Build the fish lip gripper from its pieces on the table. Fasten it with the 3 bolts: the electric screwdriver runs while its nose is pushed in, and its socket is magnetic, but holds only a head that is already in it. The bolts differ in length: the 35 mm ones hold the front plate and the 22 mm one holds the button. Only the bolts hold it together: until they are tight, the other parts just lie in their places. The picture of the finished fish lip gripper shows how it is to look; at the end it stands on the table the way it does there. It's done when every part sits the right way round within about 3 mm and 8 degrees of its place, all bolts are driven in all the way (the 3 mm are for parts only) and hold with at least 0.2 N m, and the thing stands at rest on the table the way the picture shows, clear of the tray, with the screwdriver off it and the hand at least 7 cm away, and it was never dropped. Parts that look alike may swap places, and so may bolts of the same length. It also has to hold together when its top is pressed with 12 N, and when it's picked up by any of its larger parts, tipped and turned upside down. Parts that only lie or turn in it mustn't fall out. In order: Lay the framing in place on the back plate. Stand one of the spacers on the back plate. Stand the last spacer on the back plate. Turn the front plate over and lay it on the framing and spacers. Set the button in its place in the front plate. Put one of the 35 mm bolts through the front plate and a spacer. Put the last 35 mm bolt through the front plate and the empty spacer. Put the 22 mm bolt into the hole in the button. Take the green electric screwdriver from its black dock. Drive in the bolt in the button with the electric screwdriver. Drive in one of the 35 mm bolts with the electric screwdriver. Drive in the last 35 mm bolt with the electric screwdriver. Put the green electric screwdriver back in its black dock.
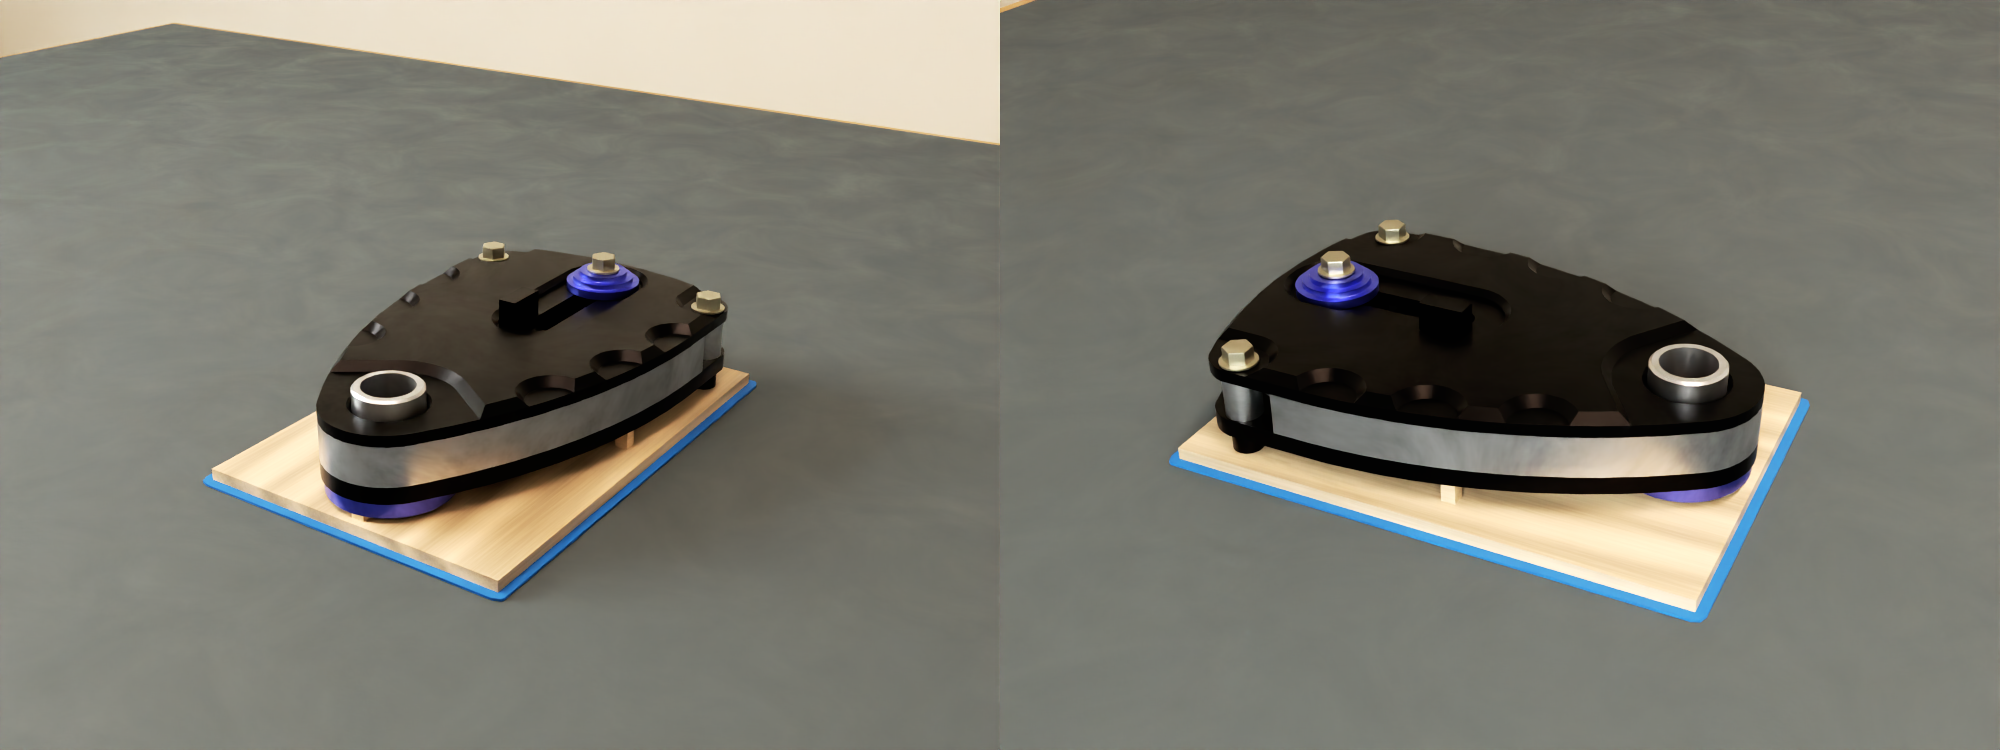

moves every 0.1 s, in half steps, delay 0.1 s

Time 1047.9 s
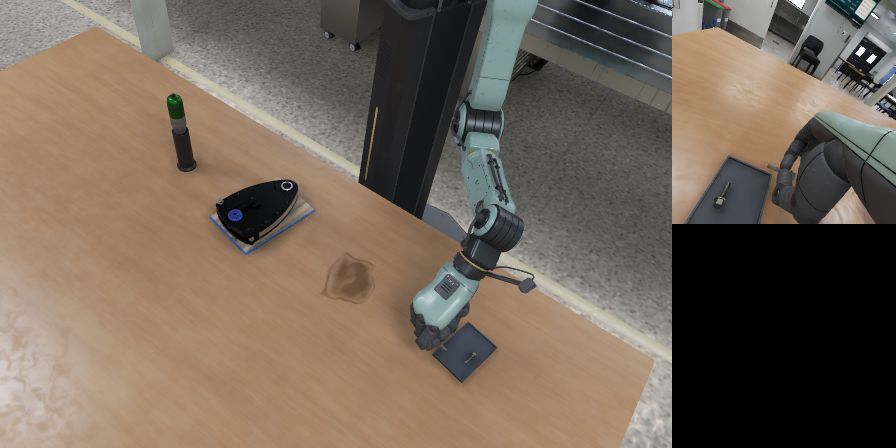C550 R564739380497600494419494442000t522546628i525564631m509553578r486551569e597697492

R423484547517490523500r500500499
R422484546517490523500m500500499r500500499
R422486546517490523500
R422484549517488523500
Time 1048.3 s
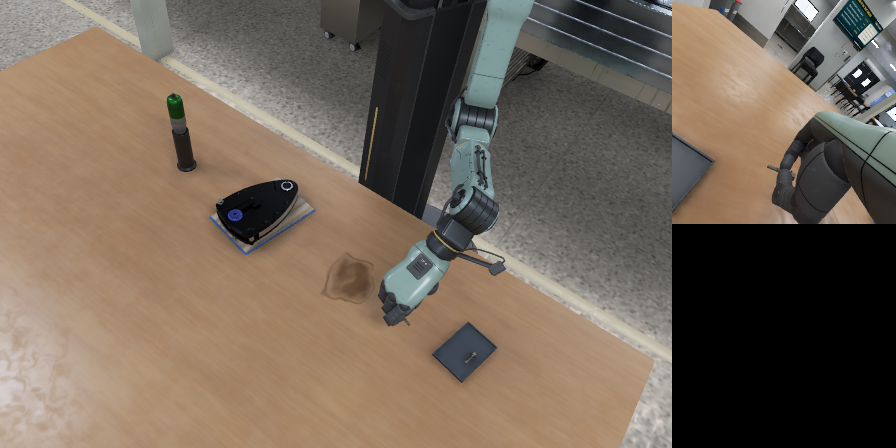C550 R546735390481598505425489435000t522546629i525564631m509554576r486552568e595698496

R422484549517488523500
R422484549517490523500
R425488549517490523500
R427490546517490523500
